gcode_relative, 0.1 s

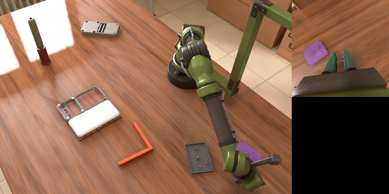R 167 511 50, -54 20 -82, 34 94 0, 24. Camera 687 625 912, -39 -52 -76, -80 59 0

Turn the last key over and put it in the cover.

G91 G1 X0.4 Y0.1 Z-0.3 A-1.4 B-3.6 C0.0 S23.8
